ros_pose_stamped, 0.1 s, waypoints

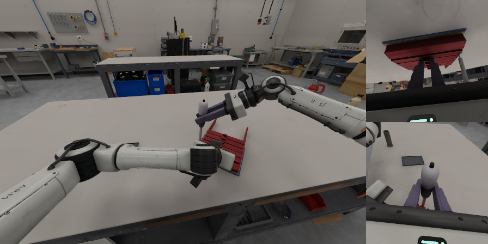R 575 -48 184, 14 83 -54, 99 -17 0, 30. L 521 -136 60, 69 -38 -62, 48 88 0, 17. Base. Camera 158 3 456, 82 3 -57, 4 -100 0
right_pose: {position: {x: 0.5754, y: -0.0484, z: 0.1840}, orientation: {x: -0.673, y: -0.565, z: -0.365, w: 0.308}}
right_gripper: {position: 0.0296}
left_pose: {position: {x: 0.5211, y: -0.1356, z: 0.0602}, orientation: {x: 0.223, y: 0.872, z: -0.108, w: 0.422}}
left_gripper: {position: 0.0165}
base: {forward: 0.0000, left: 0.0000, turn_left: 0.000}

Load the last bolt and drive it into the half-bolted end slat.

right_pose: {position: {x: 0.5745, y: -0.0465, z: 0.1806}, orientation: {x: -0.677, y: -0.562, z: -0.365, w: 0.305}}
right_gripper: {position: 0.0195}
left_pose: {position: {x: 0.5212, y: -0.1359, z: 0.0607}, orientation: {x: 0.221, y: 0.872, z: -0.107, w: 0.423}}
left_gripper: {position: 0.0000}
